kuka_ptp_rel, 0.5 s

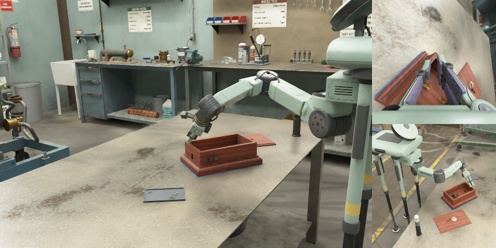R joints 33 106 -91 117 -118 102 63, 764 100 891, 61 -37 -69, 12 -83 55, 14. Torso joints 586. Base. Camera -55 1309 1359, 55 -79 -27, -82 -57 -3

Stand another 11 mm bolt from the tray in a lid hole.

PTP_REL {A1 -5.74, A2 1.93, A3 -9.52, A4 3.83, A5 -11.71, A6 6.66, A7 47.53}
